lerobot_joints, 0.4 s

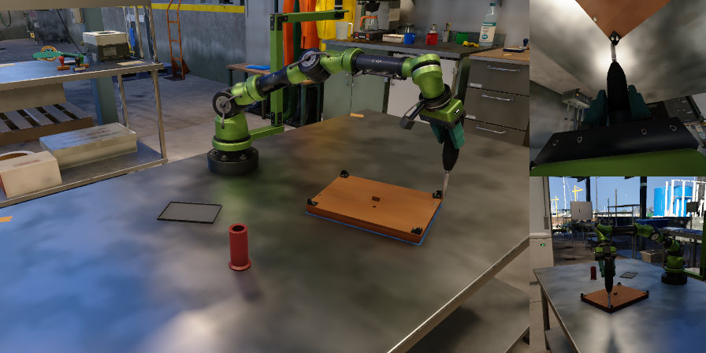R joints -25 62 -42 36 -80 -100 130, 594 251 188, 10 55 -83, -99 17 -1, 38. Camera 1079 -730 534, -71 57 -40, 63 78 -2
{"j1.pos": -25.2, "j2.pos": 61.5, "j3.pos": -41.9, "j4.pos": 35.9, "j5.pos": -80.0, "j6.pos": -99.7, "j7.pos": 130.3, "grip.pos": 40}

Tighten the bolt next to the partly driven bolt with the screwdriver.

{"j1.pos": -22.4, "j2.pos": 64.0, "j3.pos": -40.6, "j4.pos": 28.8, "j5.pos": -79.4, "j6.pos": -101.6, "j7.pos": 134.4, "grip.pos": 30}
